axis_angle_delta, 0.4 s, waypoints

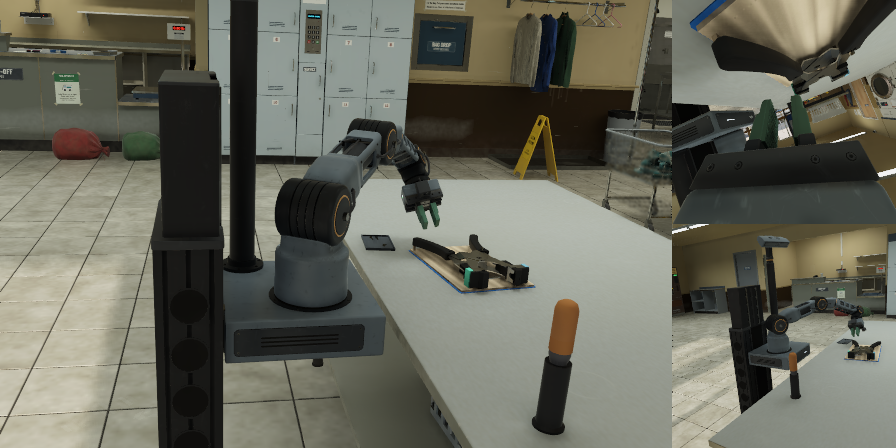R 429 385 96, 12 -73 -67, 97 -6 23, 20. Base. Camera -151 -1150 567, 20 93 -29, 98 -20 5

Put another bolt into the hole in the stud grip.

position: -6.9 4.0 -1.5; rotation: 0.74 -0.04 -0.67 31.9
